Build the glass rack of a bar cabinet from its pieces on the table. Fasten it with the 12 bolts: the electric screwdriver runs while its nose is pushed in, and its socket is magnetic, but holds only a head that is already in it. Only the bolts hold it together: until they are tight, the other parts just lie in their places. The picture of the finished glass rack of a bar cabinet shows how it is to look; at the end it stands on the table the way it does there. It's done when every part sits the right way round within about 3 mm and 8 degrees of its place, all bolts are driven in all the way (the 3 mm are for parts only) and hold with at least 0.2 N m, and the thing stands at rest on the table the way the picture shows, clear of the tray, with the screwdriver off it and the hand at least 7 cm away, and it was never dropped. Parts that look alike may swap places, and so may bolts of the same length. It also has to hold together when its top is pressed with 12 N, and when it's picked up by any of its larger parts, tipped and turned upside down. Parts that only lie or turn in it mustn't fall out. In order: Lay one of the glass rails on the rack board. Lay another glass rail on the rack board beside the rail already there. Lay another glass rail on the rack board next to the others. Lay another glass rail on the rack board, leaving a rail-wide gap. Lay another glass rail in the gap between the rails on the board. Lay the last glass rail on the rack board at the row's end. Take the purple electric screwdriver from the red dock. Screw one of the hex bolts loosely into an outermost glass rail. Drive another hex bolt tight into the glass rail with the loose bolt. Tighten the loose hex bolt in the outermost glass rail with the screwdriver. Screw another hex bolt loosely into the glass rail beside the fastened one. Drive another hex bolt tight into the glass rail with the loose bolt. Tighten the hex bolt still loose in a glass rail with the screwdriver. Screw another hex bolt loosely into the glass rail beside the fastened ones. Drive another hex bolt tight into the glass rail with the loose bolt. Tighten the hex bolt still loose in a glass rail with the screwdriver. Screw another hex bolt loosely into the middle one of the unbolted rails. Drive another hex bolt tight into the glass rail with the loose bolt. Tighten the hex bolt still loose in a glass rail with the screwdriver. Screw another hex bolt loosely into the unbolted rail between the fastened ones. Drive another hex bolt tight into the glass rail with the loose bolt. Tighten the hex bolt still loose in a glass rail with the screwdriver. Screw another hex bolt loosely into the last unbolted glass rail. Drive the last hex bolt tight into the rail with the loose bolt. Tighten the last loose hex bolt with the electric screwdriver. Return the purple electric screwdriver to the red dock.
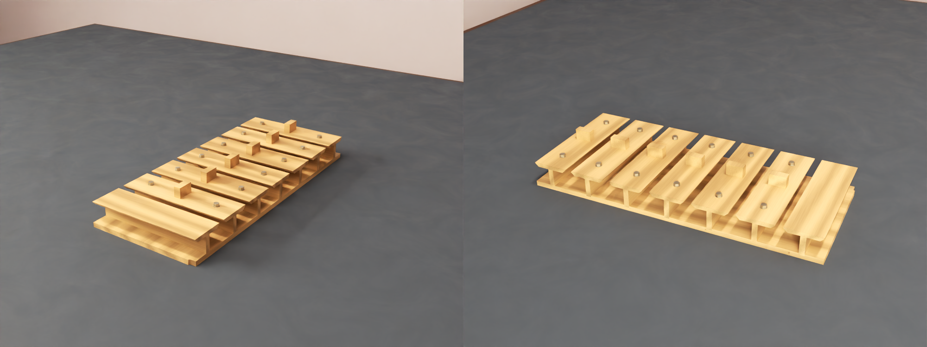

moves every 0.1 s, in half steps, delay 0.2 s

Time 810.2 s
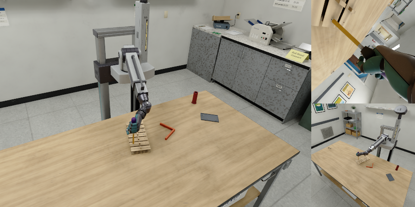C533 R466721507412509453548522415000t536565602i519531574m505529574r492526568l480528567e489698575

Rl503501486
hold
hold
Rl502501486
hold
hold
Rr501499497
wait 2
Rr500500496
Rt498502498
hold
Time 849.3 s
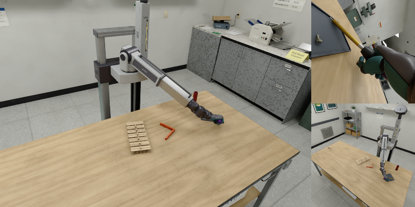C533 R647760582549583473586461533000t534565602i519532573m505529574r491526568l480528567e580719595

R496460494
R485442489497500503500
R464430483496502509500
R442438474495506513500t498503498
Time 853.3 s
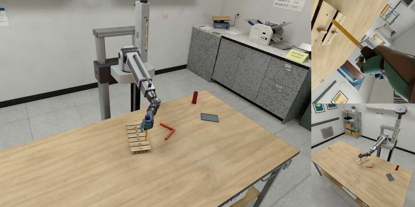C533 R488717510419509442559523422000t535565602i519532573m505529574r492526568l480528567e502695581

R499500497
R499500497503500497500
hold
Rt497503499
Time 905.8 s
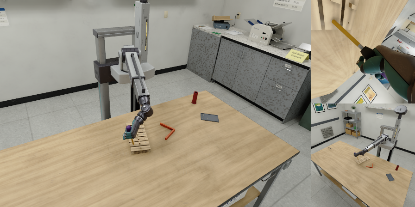C533 R460727499406531485529549418000t535566601i519531574m505529574r492526568l480528567e492690550

R498500495505500498500l502500485
R499494497t499502499
R500484500t499501500
R500482500t499500500
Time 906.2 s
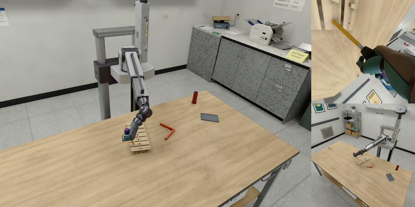C533 R459728498407533488529553421000t535565601i519531574m505529574r492526568l480527567e491688547

R500490500i501499494
hold
Rl503501485
hold
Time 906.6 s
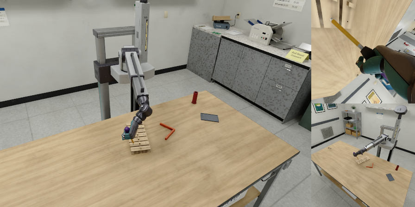C533 R459726498407533488529553421000t536564602i520531574m505529574r492526568l480527567e491687548

hold
hold
hold
Ri500500494
hold
hold
Rl502501485
Rt498502500
hold
Rt497502500
hold
hold
hold
Rt497503499i501499494r499500495
Rt497503498
hold
hold
Rr500500495
Ri502499494
hold
hold
hold
hold
Rt497503499
hold
hold
Rl502501486
Rr501500495
hold
hold
Rt497503498
Rr500500495
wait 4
Rr499500495
hold
hold
hold
Ri502498495
hold
hold
Rr500500495
Rt498503499
hold
hold
Rt499502499i501499494
Rt499501499
hold
Rl503501486
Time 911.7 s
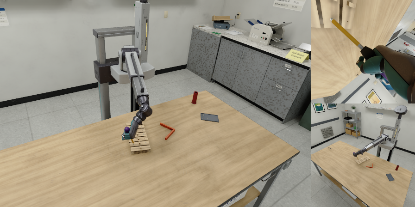C533 R459726498407533488529553421000t535565602i519531574m505529574r492526568l480528567e491687548

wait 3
Rt497502500l502501486
hold
hold
Rr501500495
Rt497503498
hold
Rr500500495
hold
R502482501
R506458502
R524446514500498500500t497503498
R549442529500496500500
R567458543499494502500r499500495
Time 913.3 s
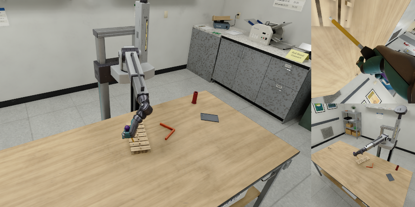C533 R460720499407533487530553421000t535565602i519531574m505529574r492526568l480528567e492680549

R579482550498494504500t497503499
R584496554498494504500
R586500555498492504500
R586502555497492503500
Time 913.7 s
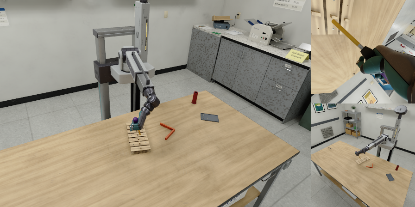C533 R475713508407531482532553422000t535565601i519531574m505529574r491526568l480528567e505677561

R586502555497492501500
R586502555497492501500
R586500555497490503500
R584500552497490503500r500500495
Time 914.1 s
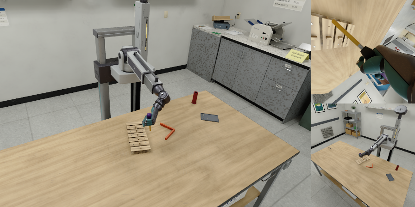C533 R494713521407528475536552423000t535565602i519531574m505529574r491526568l480528567e519678575

R586502553497490501500
R584502554497490501500i501500494
R584500554495490502500
R582500553495492502500
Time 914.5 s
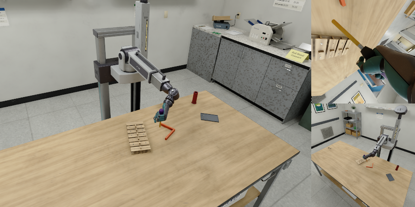C533 R513713533409525467541550424000t535565602i519531574m505529574r491526568l480528567e533680589

R582500553496490500500i501499494
R582500553494490500500t497503499
R583500552494490500500
R584500552494490500500
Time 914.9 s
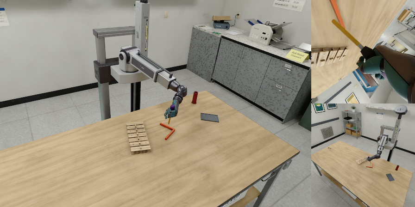C533 R532713545412521458546547425000t534565602i519532573m505529574r491526568l480528567e546682602

R584502554494490500500
R584502554494490500500
R583502552492492499500t498503498r501500495
R583500552492492499500
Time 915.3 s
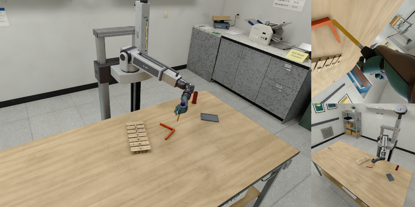C533 R550713557415518450552543426000t534565602i519532573m505529574r491526568l480528567e560684615

R582500553493490497500
R580500553493492497500i502498494
R581502551493492497500
R583502550493492497500r500500495
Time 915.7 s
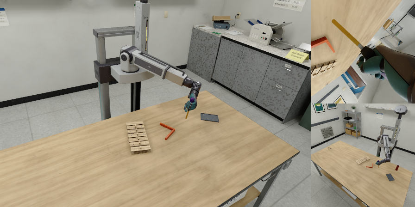C533 R569713569419515443558538428000t534566602i519532573m505529574r492526568l480528567e574687628

R583502552492494494500l502501487
R583500552492494494500t499501499r499499495
R582498553492494494500t499500500
R583500552492494494500t499500500
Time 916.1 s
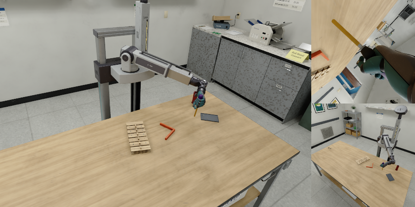C533 R588714581422513438562531428000t535566602i519532574m505529574r492526568l480528567e588690639

R581504551492494494500r500500495
R567520543493496495500
R548540531495496496500
R528550516
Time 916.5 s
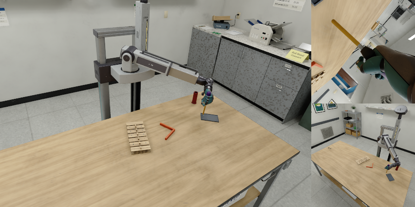C533 R606714593426511434566524429000t536564602i519531573m505529574r492526568l480528567e603694650

R511546505i501499494
R500530500501500498500
R499510497
hold
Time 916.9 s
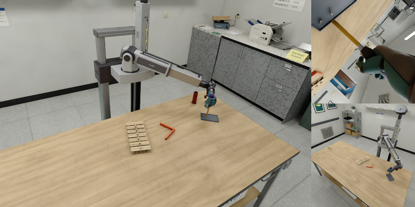C533 R612725596426510433567522429000t536564602i519531573m505529574r492526568l480528567e606703653

hold
hold
hold
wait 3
Ri500500494
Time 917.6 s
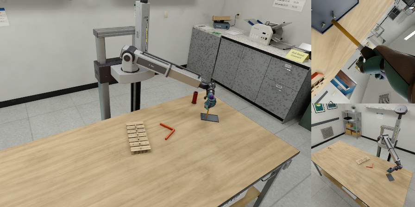C533 R612725596426510433567521429000t536564602i519531573m505529574r492526568l480528567e606703652

hold
Rr500501495
hold
hold
hold
Rt498502499
hold
Ri501499495l502501486
Rt497502499
hold
Rt497503499r500500495
hold
Ri502499495
hold
hold
Rt499501500
hold
Rt499501500
hold
Rr499499495
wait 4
Rr500500496
Ri501499495
hold
hold
hold
Rr500500495
hold
hold
hold
Ri500499495
hold
Rr501500495
hold
Rt498502499
R500502500
R499506502t498502498
R501510503r500500495
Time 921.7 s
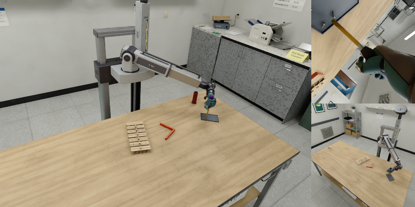C533 R612725596426510433567521429000t536564603i519531573m505529574r492526568l480528567e606704653

R503510499
R504506495t497502499r499500495
R506502490i501499495
R506498490
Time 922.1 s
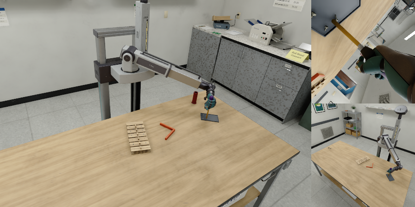C533 R612728597426510433567521429000t535565601i519531573m505529574r492526568l480528567e607706653

R505496493
R502490496
R501480498
R498480499t498503499
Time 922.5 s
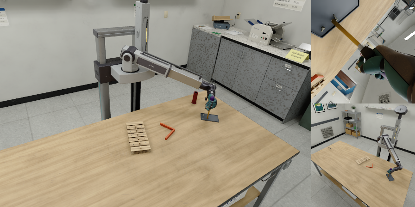C533 R614727595426510433567521429000t535565601i519531573m505529574r491526568l480528567e608705652

Ri502499495
hold
hold
Rt497503499
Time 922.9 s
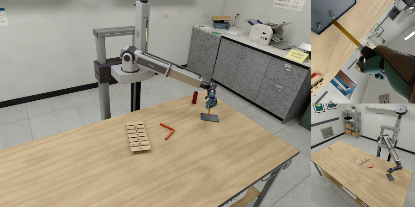C533 R614725596426510433567521429000t536565602i519531574m505529574r491526568l480528567e608703652

Rt499501500
hold
hold
Rt499501499
hold
hold
hold
hold
Rr500500496
hold
Ri501500495
hold
hold
Ri500499495
hold
hold
Rt498501500
hold
Rt497502500
hold
hold
Rt497503499
Rt497503498
Ri501499495
hold
hold
hold
Rl502501485
Ri502499495
hold
Rt498503498
Rr501501495
hold
Rt497503499
Rr500500495
hold
Rl503501485
hold
Rr499500495
Rl502501485
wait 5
Rt497503498
Rl502501486
Rr500499495
hold
hold
hold
hold
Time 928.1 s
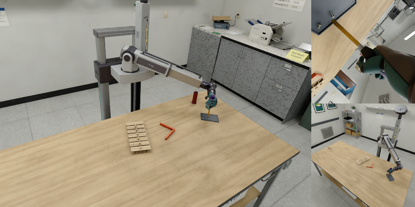C533 R614725596426510433567521429000t535565602i519531574m505529574r492526568l480528567e608703652

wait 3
Rt498503499
hold
hold
Ri501498495r500500496
Rl501501486
hold
Rt499502499
Rt499501500l502501486
Rt499500500
hold
R500498494506498500500t499501499
R503496488519496501500l502501485
R503502482532494500500i501499495
R503514473543492501500
R505522467548488498500
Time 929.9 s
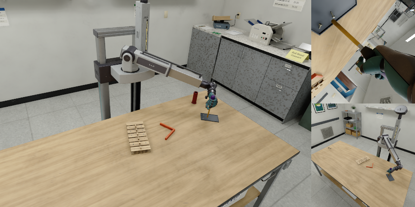C533 R614725594428516433568529433000t536564602i519531574m505529574r492526568l480528567e608698648

R506524466552484494500i501500495
R505524463552482489500
R503526460551482487500r500501495
R503528460549482481500l503501485
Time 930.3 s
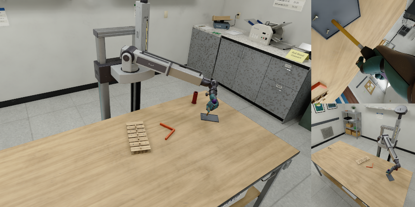C533 R616731588434540436574549455000t536564602i519531573m505529574r492526568l480528567e604688634

R506528459547480474500
R505530457545480469500
R501534455541482465500l502501485
R502536453536484461500
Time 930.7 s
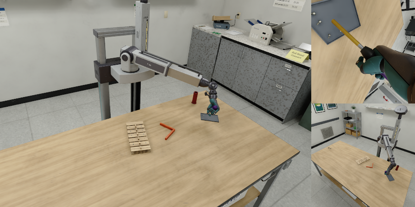C533 R618738580451569447586549484000t536564602i519531573m505529574r492526568l480528567e595684614

R503538451534486455500r500500495
R502544453527490455500
R502554458519496458500
R500556470513500469500
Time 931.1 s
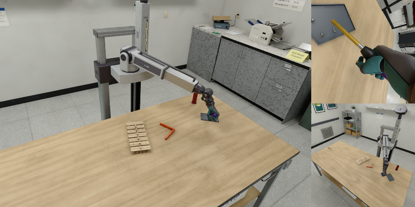C533 R620748570480591464597523505000t536564602i519531573m505529574r492526568l480528567e581691595

R497546486507500483500
R498530495
R498512499
Rr500499495
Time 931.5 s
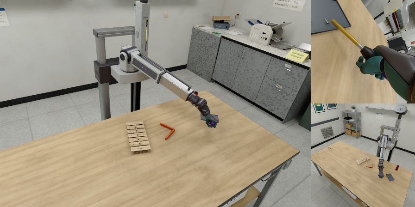C533 R621759566497596471600505507000t536564602i519531573m505529574r492526568l480528567e576702588

hold
hold
hold
Rl502501486
hold
hold
hold
Rr500500496
hold
hold
Rl501501486
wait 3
Rl502501485
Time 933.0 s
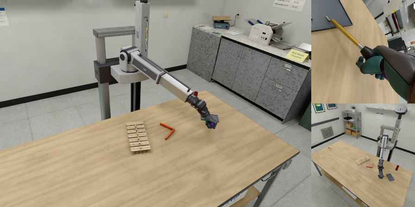C533 R621760565497596471600505507000t536564602i520532574m505529574r492526568l480528567e576702589

hold
hold
hold
Rl502501485
hold
hold
Ri500500495
hold
hold
Rl503501485
hold
hold
Rl502501485
Ri501499496
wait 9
Rl502501486
hold
hold
Rr499500495
hold
Ri501499495
hold
hold
hold
Rr500500496
hold
hold
hold
hold
Rr501500496
hold
Ri502500495
hold
hold
hold
hold
Ri501499495
R498496499501500498500r499500496
R501486498501496492500
R503478497500492485500i500499495
R507480499498486473500
R510484498497484464500
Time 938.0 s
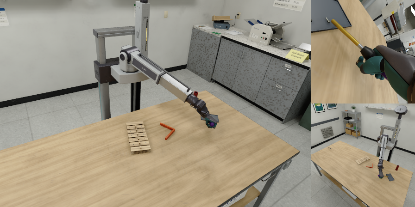C533 R622757565504596471599499510000t536564602i519531573m505529574r491526568l480528567e573702588

R512492498494488463500
R510500498492494466500
R503512497496498479500
R501520498
